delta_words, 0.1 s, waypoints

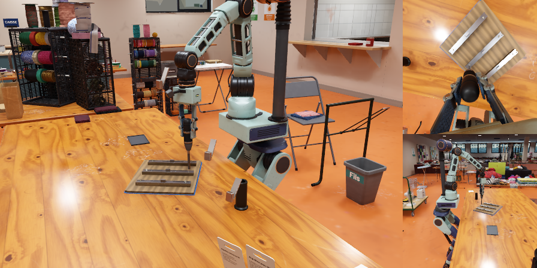R -59 427 1329, 0 100 0, -82 0 58, 35. Base. Camera 620, -1 31 95, 100 2 0

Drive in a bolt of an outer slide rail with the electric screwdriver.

R left 1 up 17 away 3 tipaway 0 close 10 B500500500
